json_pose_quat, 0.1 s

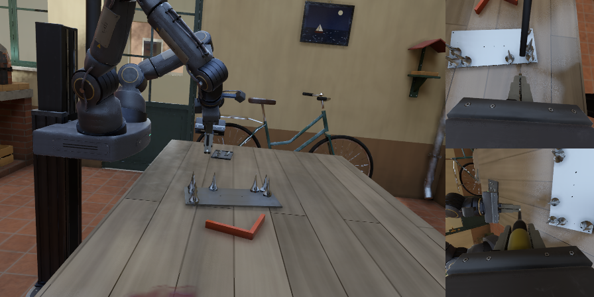R 426 -201 241, -2 71 -70, 17 -69 -70, 35. L 423 -69 124, 0 -60 -80, -100 -1 1, 2. Base. Camera 482 -1251 415, 0 97 -23, 100 2 9
{"right": {"position": [0.426, -0.201, 0.241], "rotation": [0.384, -0.919, -0.083, -0.022], "gripper": 0.035}, "left": {"position": [0.423, -0.069, 0.124], "rotation": [0.225, 0.674, -0.668, 0.221], "gripper": 0.002}, "base": [0.000, 0.000, 0.000]}

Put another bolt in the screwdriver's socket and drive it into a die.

{"right": {"position": [0.426, -0.200, 0.240], "rotation": [0.383, -0.920, -0.082, -0.022], "gripper": 0.000}, "left": {"rotation": [0.225, 0.674, -0.668, 0.222], "gripper": 0.000}}
